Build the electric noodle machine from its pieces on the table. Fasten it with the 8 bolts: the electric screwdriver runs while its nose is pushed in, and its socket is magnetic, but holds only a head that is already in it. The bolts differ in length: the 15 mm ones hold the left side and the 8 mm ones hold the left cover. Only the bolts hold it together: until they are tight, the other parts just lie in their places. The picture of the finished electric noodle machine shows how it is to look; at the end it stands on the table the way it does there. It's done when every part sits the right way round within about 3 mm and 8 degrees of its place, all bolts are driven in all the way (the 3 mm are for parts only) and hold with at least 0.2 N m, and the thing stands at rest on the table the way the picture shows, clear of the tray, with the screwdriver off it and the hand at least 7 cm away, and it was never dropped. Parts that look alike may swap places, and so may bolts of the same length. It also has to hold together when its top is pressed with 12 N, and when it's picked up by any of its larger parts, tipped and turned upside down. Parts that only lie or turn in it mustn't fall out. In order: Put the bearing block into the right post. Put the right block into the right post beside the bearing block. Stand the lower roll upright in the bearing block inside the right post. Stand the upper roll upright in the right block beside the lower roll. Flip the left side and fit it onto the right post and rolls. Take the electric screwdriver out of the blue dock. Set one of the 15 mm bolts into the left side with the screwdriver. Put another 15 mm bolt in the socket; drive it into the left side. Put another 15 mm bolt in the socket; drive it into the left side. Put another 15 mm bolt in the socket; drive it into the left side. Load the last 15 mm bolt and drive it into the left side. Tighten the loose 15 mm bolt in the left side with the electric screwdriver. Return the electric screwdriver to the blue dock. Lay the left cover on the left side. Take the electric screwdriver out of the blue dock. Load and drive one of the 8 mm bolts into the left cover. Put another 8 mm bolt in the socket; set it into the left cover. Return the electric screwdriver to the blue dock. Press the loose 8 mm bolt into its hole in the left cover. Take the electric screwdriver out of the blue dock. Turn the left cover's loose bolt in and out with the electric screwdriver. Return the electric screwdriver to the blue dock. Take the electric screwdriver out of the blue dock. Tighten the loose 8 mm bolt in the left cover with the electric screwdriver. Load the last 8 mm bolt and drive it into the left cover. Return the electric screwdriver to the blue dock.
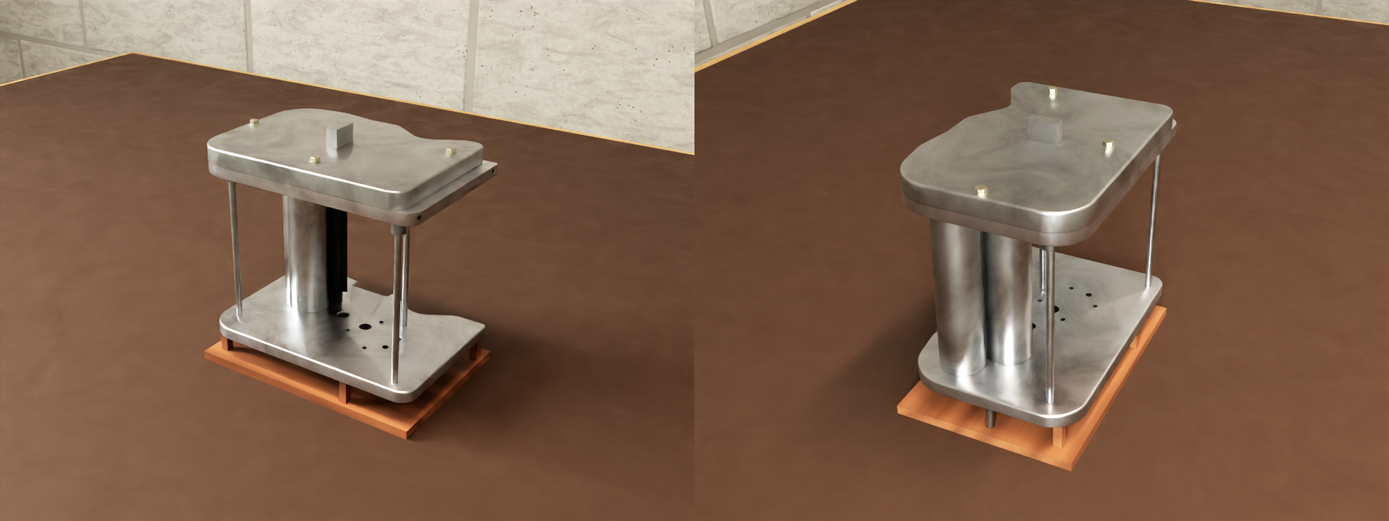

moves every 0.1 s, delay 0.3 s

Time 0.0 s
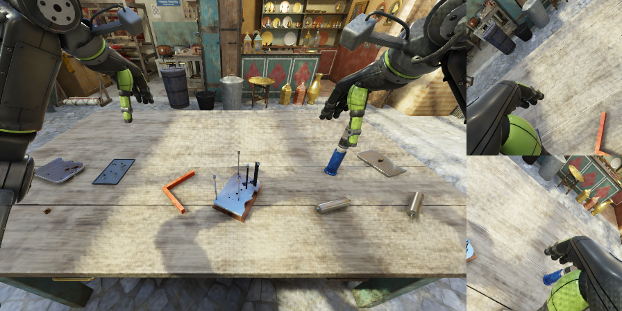C538 R558543330501600500501500600096t515488623i521606624m504606625r487607622l472604602e612545286 L441541351501600500498500400096t515512623i521394624m504394625r487393622l472396602e400549297 E500538

R500499499 L500499499
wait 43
R500498499 L500498499
R500494499 L500494499
R500488499e500489500 L500488499e500489500
R500481499e501481499 L500480498e499481499
R500474499e501474499 L499474498e498475499
R500471498e500471500 L499471499e499472500
R499468498e500468501 L500468499e500469500
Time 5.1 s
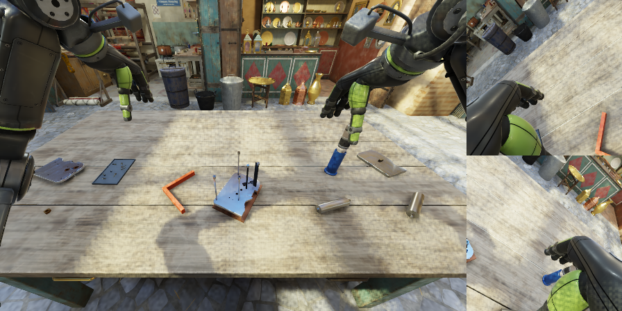C538 R558541330501600499501501600096t515488623i521606624m504606625r487607622l472604602e611543286 L441539351501600500498500400096t515512623i521394624m504394625r487393622l472396602e400547297 E500538

R499467499e501468501 L501467499e500468501
R500468499e501469501 L500468499e499469501
R500471499e502472502 L500471499e499472501
R500476499e502477502 L500476499e498478502
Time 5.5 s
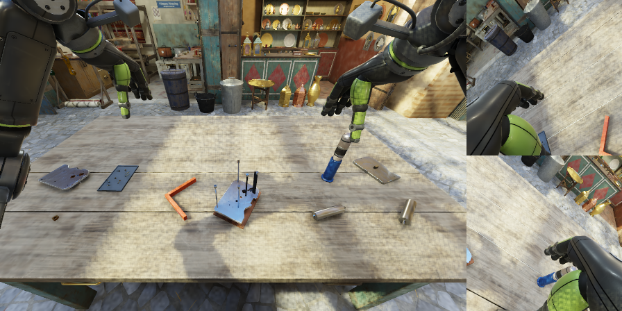C538 R557539332501600500502500600096t515488623i521606624m504606625r487607622l472604602e610540287 L441536354501600500497500400096t515512623i521394624m504394625r487393622l472396602e399544301 E500538

R500483499e502483502 L500483499
R500491499 L500491499
hold
hold
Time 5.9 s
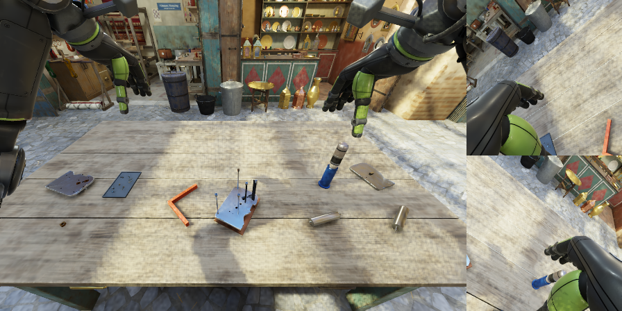C538 R557538334501600500501500600096t515488623i521606624m504606625r487607622l472604602e610540289 L440535354501600500499500400096t515512623i521394624m504394625r487393622l472396602e399543300 E500538

hold
hold
hold
hold
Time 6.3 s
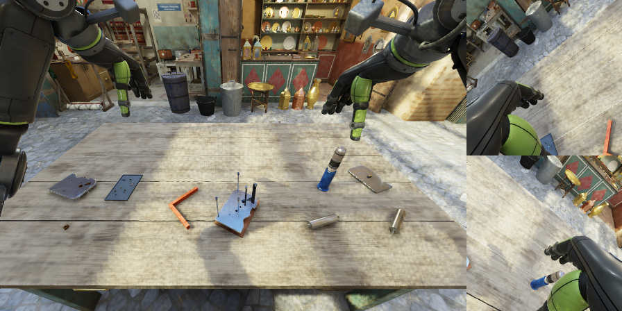C538 R559540337501600500499500600096t515488623i521606624m504606625r487607622l472604602e613541293 L442537355501600500500500400096t515512623i521394624m504394625r487393622l472396602e402544301 E500538

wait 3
E500509
E500527
E500545
E500548
E500534
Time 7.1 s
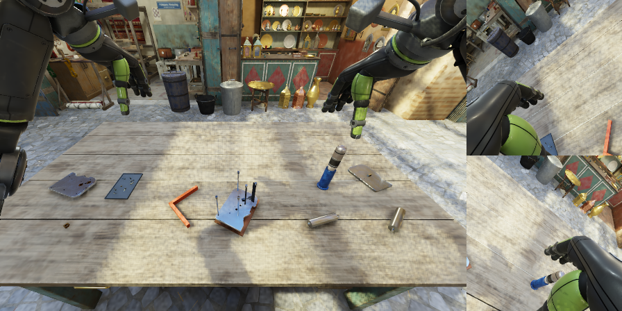C538 R559539337501600500499500600096t515488623i521606624m504606625r487607622l472604602e613541293 L442536356501600500500500400096t515512623i521394624m504394625r487393622l472396602e402544301 E500539

hold
hold
hold
hold
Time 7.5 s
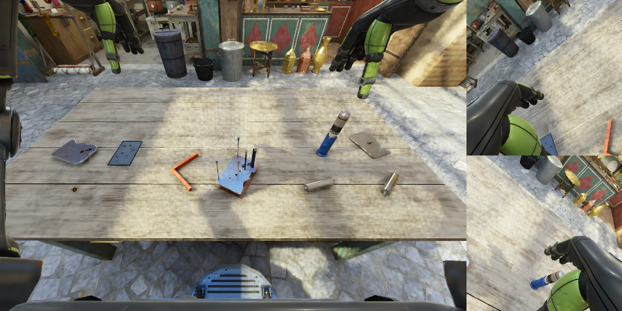C550 R558537333501600500501500600096t515488623i521606624m504606625r487607622l472604602e612539289 L441534353501600500499500400096t515512623i521394624m504394625r487393622l472396602e400542299 E500549

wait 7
R499500498500500501500
R498501498499500502500
R495502497498500504500
R492503497498500506500e502502498
R490505496497500509500
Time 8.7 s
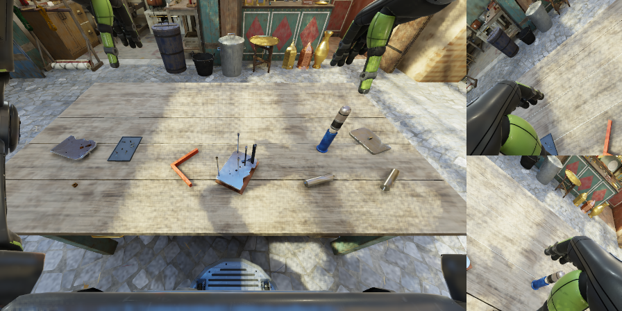C551 R557537333499600499501501600096t515488623i521606624m504606625r487607622l472604602e612539289 L441534353501600500499500400096t515512623i521394624m504394625r487393622l472396602e400542299 E500550

R488505494495501511500e504503497
R485506492493501513500
R483507491491502515500e505505496
R481507489489503518500
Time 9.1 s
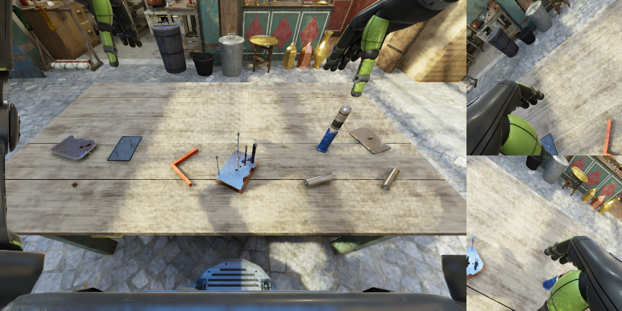C551 R554538332489599495500505600096t515488623i521606624m504606625r487607622l472604602e612539288 L441533353501600500499500400096t515512623i521394624m504394625r487393622l472396602e400541299 E500550

R480505487488504520500e507506494
R478503485485504521500e508506492
R477501483482505523500
R477499481479507525500e507510493
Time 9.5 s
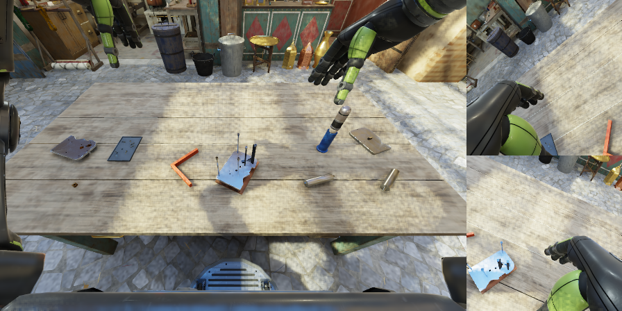C551 R545542328466592482501519598096t515488623i521606624m504606625r487607622l472604602e614542287 L441534353501600500499500400096t515512623i521394624m504394625r487393622l472396602e400542299 E500550

R477492480476509526500
R478489480472510527500e509507489
R480486481468511527500
R484479483464512527500e508509488
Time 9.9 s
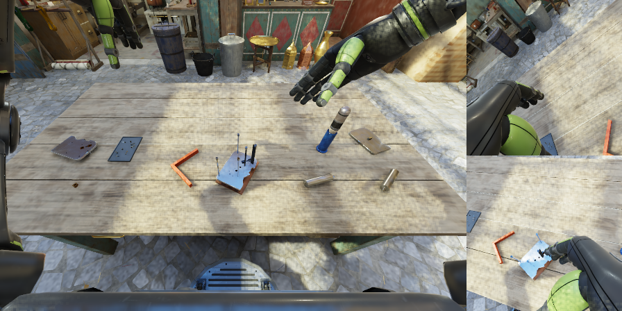C551 R534541320435567464498546589096t515488623i521606624m504606625r487607622l472604602e617546284 L441534353501600500499500400096t515512623i521394624m504394625r487393622l472396602e400542299 E500550

R487474486460512528500
R492470491456513528500e509509487
R497466497452513527500
R502468504448512526500e509506485 L499500499
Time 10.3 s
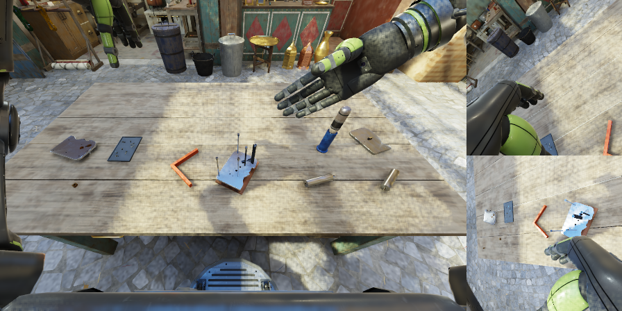C551 R525532312411515457486580558096t515488623i521606624m504606625r487607622l472604602e621549279 L441534353501600500499500400096t515512623i521394624m504394625r487393622l472396602e400542299 E500550

R507470511445510526500
R513470518443509527500
R518474525441508527500
R522478531440506528500e507504484
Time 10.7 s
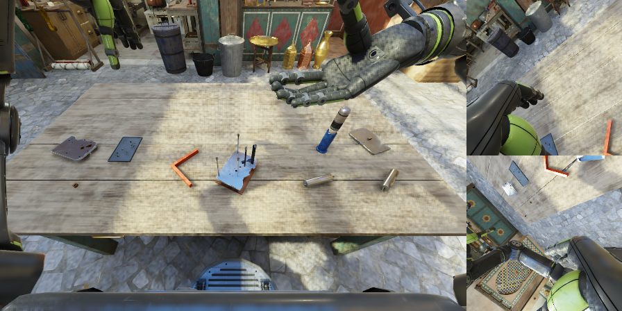C551 R525515315413451493451587490096t515488623i521606624m504606625r487607622l472604602e625554272 L441534353501600500499500400096t515512623i521394624m504394625r487393622l472396602e400542299 E500550

R526485536439505529500 Le502501501
R528492539440504529500e506502486
R529501540441503530500
R529505539443503531500
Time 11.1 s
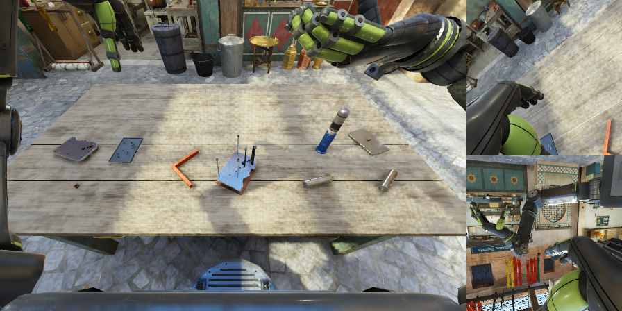C550 R533508328437438547425536445096t515488623i521606624m504606625r487607622l472604602e627558266 L441536354501600500498500400096t515512623i521394624m504394625r487393622l472396602e399544300 E500550

R526518538444503531500
R523525534445503530500
R519532529446502529500
R514539522446503527500e501501498
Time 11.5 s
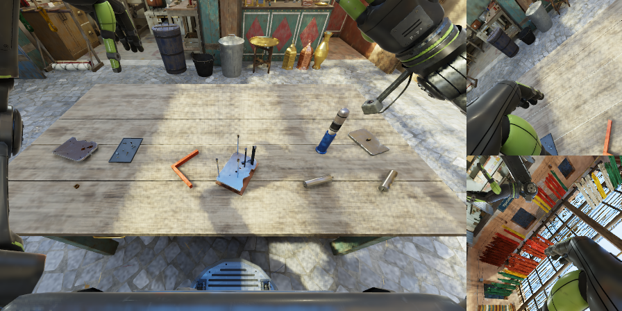C550 R547511346460477589426451454096t515488623i521606624m504606625r487607622l472604602e629558261 L441536354501600500498500400096t515512623i521394624m504394625r487393622l472396602e399544300 E500550

R509543514448503524500
R502544505452503519500
R500540499456504514500
R498538493461504509500
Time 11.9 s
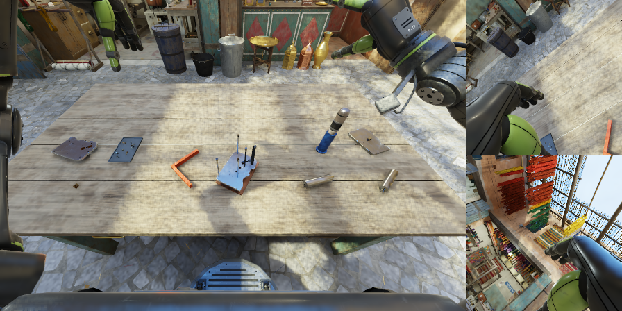C551 R554530359459541582460411524096t515488623i521606624m504606625r487607622l472604602e630558260 L441536353501600500499500400096t515512623i521394624m504394625r487393622l472396602e400543299 E500550

R498532490467505504500
R499526488471505499500
R501520487476505496500e496499512
R504515487480506493500 Le500500500
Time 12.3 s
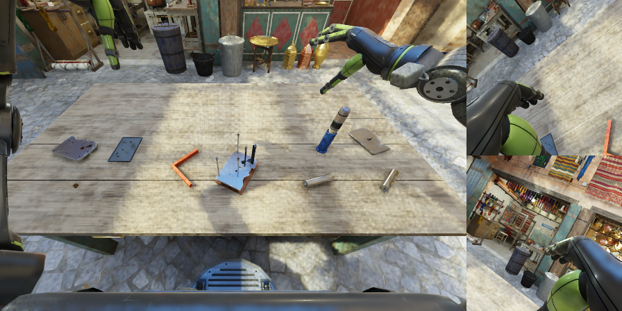C551 R554545357453571554475432569096t515488623i521606624m504606625r487607622l472604602e630557261 L441535353501600500499500400096t515512623i521394624m504394625r487393622l472396602e400542299 E500550

R507511488483506491500e495498513
R508506489486506491500 Le498498499
R509508489487507490500e494499514
R510500490490507490500
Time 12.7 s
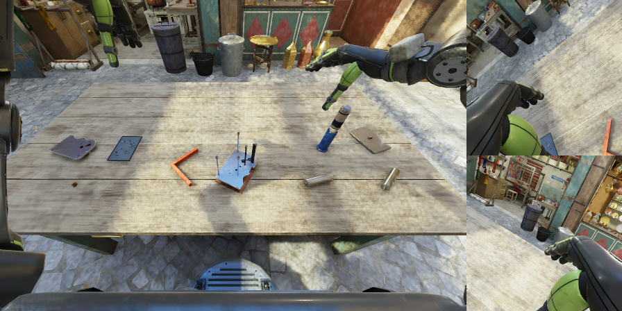C551 R556553351462588530479460589096t515488623i521606624m504606625r487607622l472604602e629554265 L441533353501600500499500400096t515512623i521394624m504394625r487393622l472396602e400542299 E500550

R511502489490507490500
R511497490492507490500
R511498490493506491500e494495510
R510497490493506492500 Le498499499
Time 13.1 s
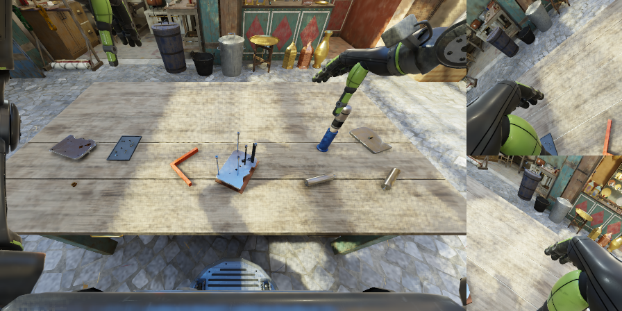C550 R559555347477596516485480597096t515488623i521606624m504606625r487607622l472604602e624551270 L439532355501600500498500400096t515512623i521394624m504394625r487393622l472396602e398540301 E500550

R509496490494506493500e495496509
R508495491495505494500
R507498492495505494500
R506495493497504495500
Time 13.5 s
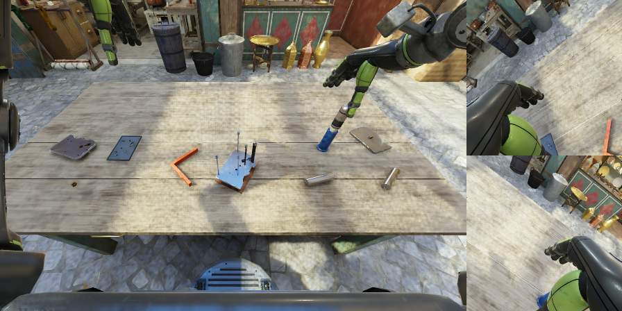C550 R564554343490599507492492599096t515488623i521606624m504606625r487607622l472604602e623548273 L439531355501600500498500400096t515512623i521394624m504394625r487393622l472396602e398540301 E500550

R505496494498503496500
R504497495498502497500
R503498496498502498500
hold
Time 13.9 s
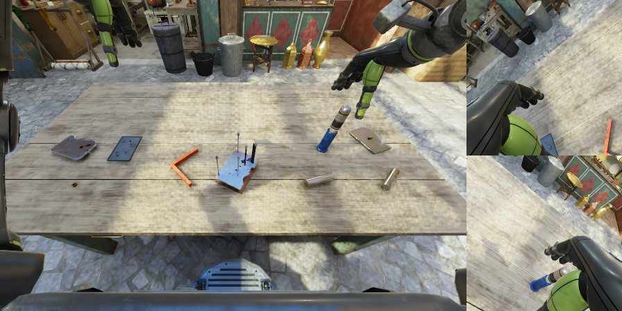C551 R569555339498600502498498600096t515488623i521606624m504606625r487607622l472604602e623548275 L441533353501600500499500400096t515512623i521394624m504394625r487393622l472396602e400541299 E500550

hold
hold
hold
hold
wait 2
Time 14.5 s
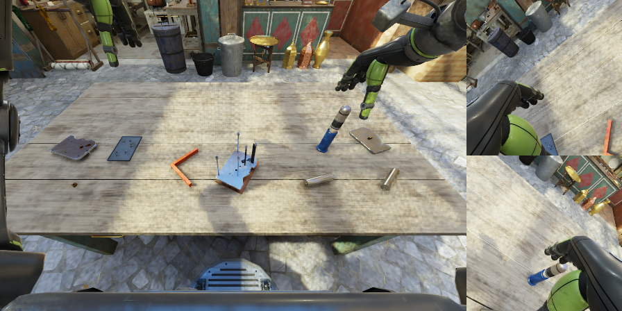C551 R571554338500600500501500600096t515488623i521606624m504606625r487607622l472604602e623547275 L441533353501600500499500400096t515512623i521394624m504394625r487393622l472396602e400541299 E500550

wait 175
E504500
E523500
E554500
E586500
E606500
E607500
E588500
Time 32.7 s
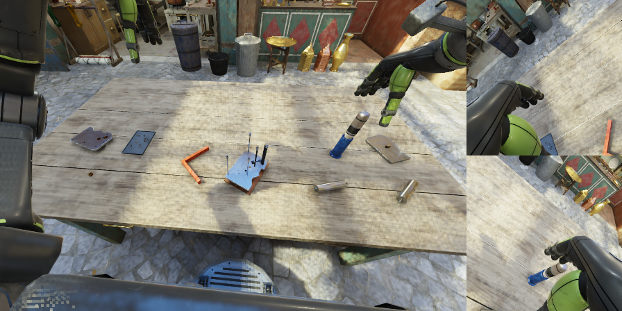C550 R578554334500600500508500600096t515488623i521606624m504606625r487607622l472604602e625547268 L449533359501600500491500400096t515512623i521394624m504394625r487393622l472396602e405541308 E507550

E555500
hold
hold
hold
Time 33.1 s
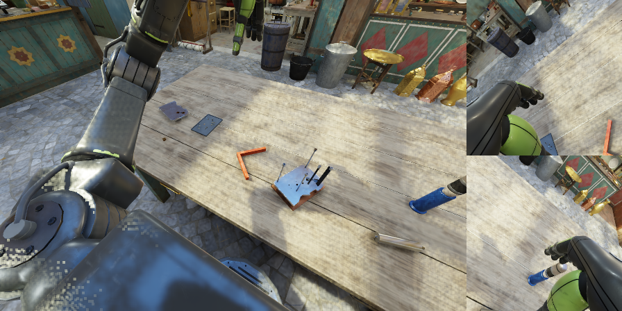C550 R617555291500600500550500587096t515488623i521606624m504606625r487607622l472604602e631548211 L511534368501600499450500414096t515512623i521394624m504394625r487393622l472396602e449542341 E532550

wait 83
E499500
E486500
E458500
E425500
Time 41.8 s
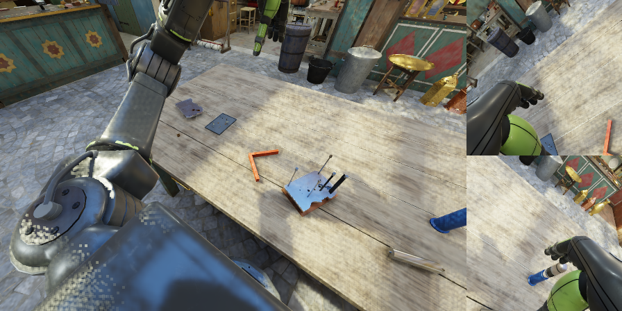C549 R620556280500600500557500582096t515488623i521606624m504606625r487607622l472604602e628549199 L522535366501600499442500418096t515512623i521394624m504394625r487393622l472396602e458543345 E535550

E400500
E391500
E402500
E432500
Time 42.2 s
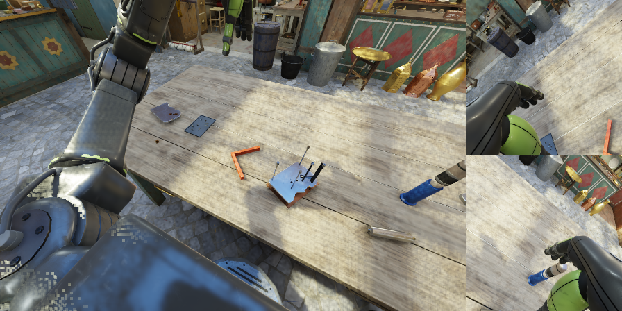C550 R614555297500600500546500589096t515488623i521606624m504606625r487607622l472604602e632548217 L505534369501600499454500411096t515512623i521394624m504394625r487393622l472396602e444542339 E524550

hold
hold
hold
hold
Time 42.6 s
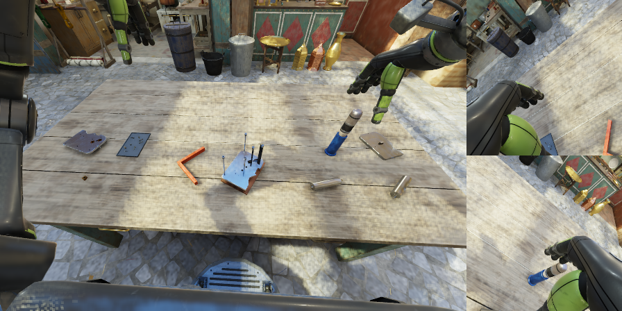C550 R574554336500600500505500600096t515488623i521606624m504606625r487607622l472604602e624547272 L446533357501600500494500400096t515512623i521394624m504394625r487393622l472396602e402541305 E502550

hold
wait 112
B500504500
B499515500
B498529500
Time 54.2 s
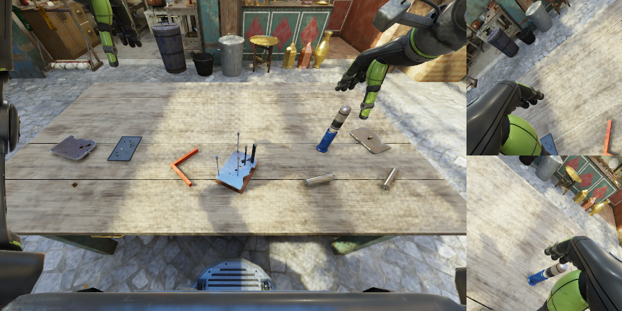C551 R571554338500600500501500600096t515488623i521606624m504606625r487607622l472604602e623547275 L441533353501600500499500400096t515512623i521394624m504394625r487393622l472396602e400541299 E500550

B497542499
B496551499
B496556499
B496557500
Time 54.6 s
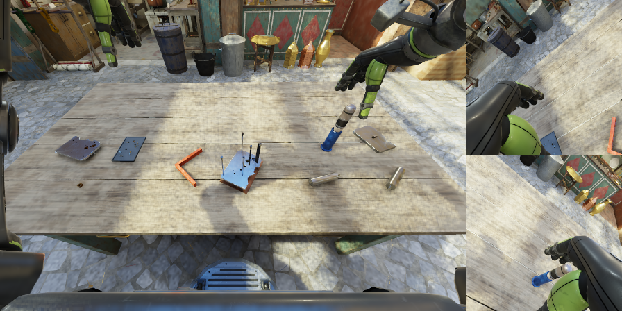C550 R566554338500600500500500600096t515488623i521606624m504606625r487607622l472604602e620546276 L437532352500600500499500400096t515512623i521394624m504394625r487393622l472396602e397540297 E500550

B496553499
B496545499
B497534500
B499520500
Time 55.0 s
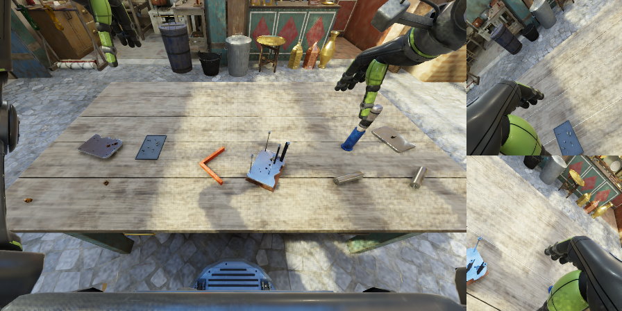C550 R569553338501600500500500600096t515488623i521606624m504606625r487607622l472604602e625546276 L439532353501600500499500400096t515512623i521394624m504394625r487393622l472396602e402540299 E500550

hold
hold
hold
hold
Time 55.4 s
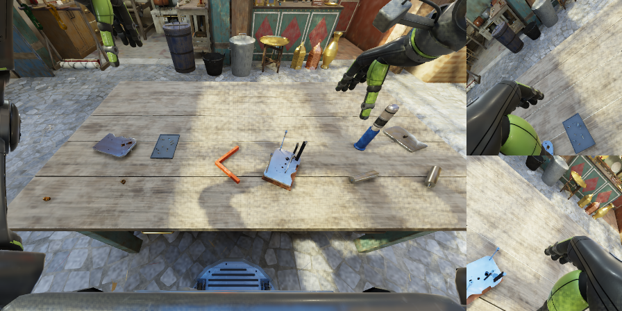C550 R571552339501600500501500600096t515488623i521606624m504606625r487607622l472604602e625546277 L441532355502600500499500400096t515512623i521394624m504394625r487393622l472396602e402540301 E500550

hold
hold
hold
hold
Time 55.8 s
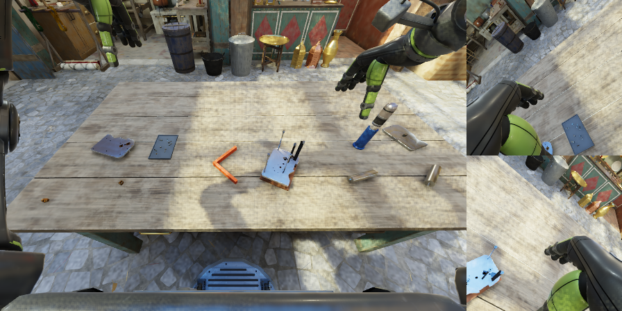C550 R568558341500600500501500600096t515488623i521606624m504606625r487607622l472604602e619550278 L438537357501600500498500400096t515512623i521394624m504394625r487393622l472396602e397545303 E500550

hold
hold
hold
hold
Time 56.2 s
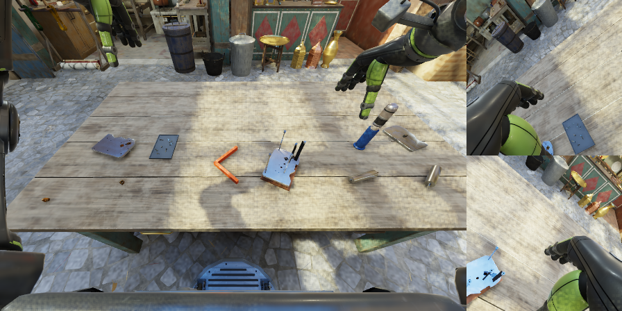C550 R569558341500600500501500600096t515488623i521606624m504606625r487607622l472604602e621550278 L439537357501600500498500400096t515512623i521394624m504394625r487393622l472396602e398545304 E500550

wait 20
Li499500500m500508500r500502501
Li497500500m500530494r500525500l501510505
Li495500500m501553474r501555484l504540505
Li495500500m502551453r502559458l507562483
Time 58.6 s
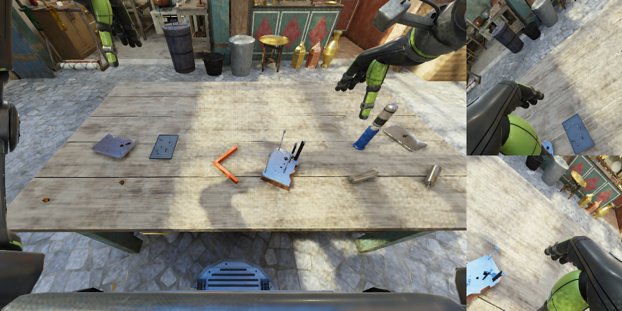C550 R569558341500600500501500600096t515488623i521606624m504606625r487607622l472604602e620551278 L439537357501600500498500400096t515512623i521394624m504394625r487393622l472396602e398545304 E500550

Lm502530457r502538446l506552457
Lr502513462l503524456
Ll500502473
Lr500500496l500500493
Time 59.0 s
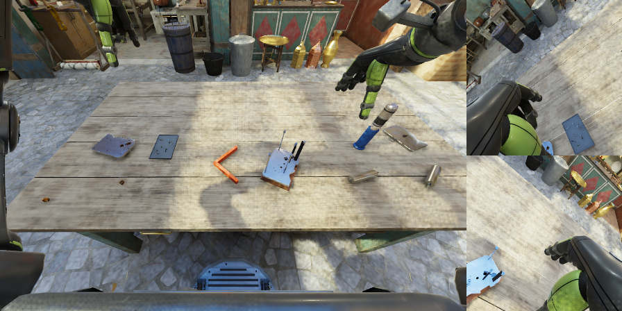C550 R569558341500600500501500600096t515488623i521606624m504606625r487607622l472604602e620551278 L439537357501600500498500400072t515512623i515395624m506455582r489458583l478458587e398545304 E500550

Lm500500499l501500498
Ll501500498
Ll500500498
Ll500500499
Lt500499501i500502501
L498502498500501500500t500488501i500517499
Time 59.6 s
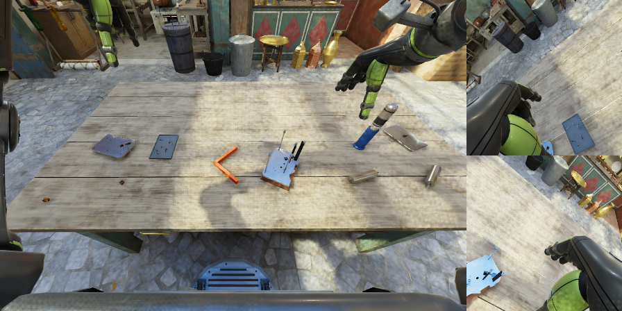C550 R569558341500600500501500600096t515488623i521606624m504606625r487607622l472604602e620551278 L439537357501600500498500400072t515512623i515395624m506456574r490460566l479461561e398545304 E500550

L495507496500502500500e491504494
L491515495501504500500t500487501i500513495e481507487
L487523493501506500500i501513483e475511481
L483532491500508499500t500496497i501511485
L481539490500509499500t500494493i501510489
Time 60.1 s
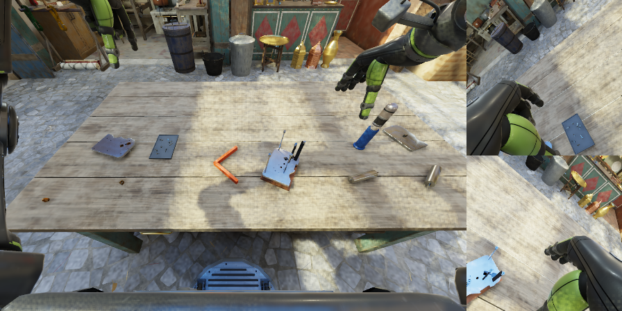C550 R569558341500600500501500600096t515488623i521606624m504606625r487607622l472604602e620551278 L438538357501600500496500400056t515504625i515410624m506456574r490460566l479461560e396546303 E500550

L479540490501510499500t500489485i501509497
L478541491501511500500t501489484i501505500
L478541490500511500500t501490488i501505500
L478541489500510500500t501491495
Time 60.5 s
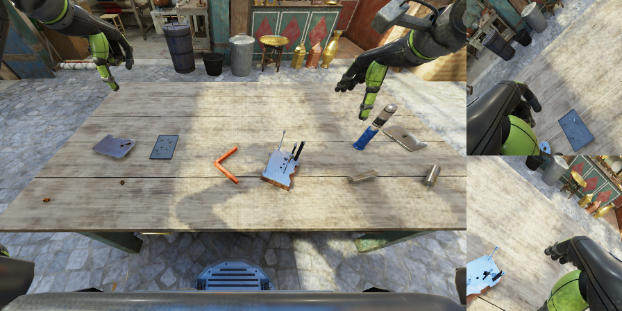C550 R568558341500600500501500600096t515488623i521606624m504606625r487607622l472604602e621551278 L432552354501600501485501401039t515494623i516424608m506456574r490460566l479461560e385554293 E500550

L477540489501510500500t500495499l500500499
L476539490501511499500t500496499i501506498m500500499r500500498l500499498
L476539490501511499500t501492497i502512495m500500497r500500497l501500497
L476540490501510500500t501485495i502515493r500500497l501499497
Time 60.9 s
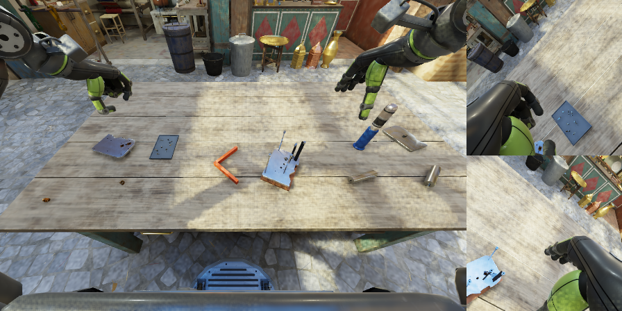C550 R569558341500600500501500600096t515488623i521606624m504606625r487607622l472604602e621551278 L423570350501600501470502405022t516481607i517431607m506456574r490460566l479461560e374564278 E500550

L477540490501510500500t501489497i501508497m500500497r500500497
L479540491501510499500t500504503i498489505m500500502r500500502l500500502
L479541493500510499500t500509504r500500502
L478542493500510500500l500500502
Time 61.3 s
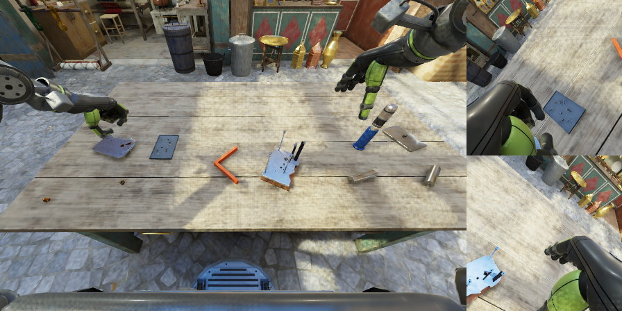C550 R569558341500600500501500600096t515488623i521606624m504606625r487607622l472604602e621551278 L412588347502600502455503411007t517471604i519442603m506456572r490460564l479461557e367566262 E500550

L479542492501511500500m500500502r500500501l500500501
L480541490501511500500m500500501r500500501
L482538490501510500500
L483534492501508500500
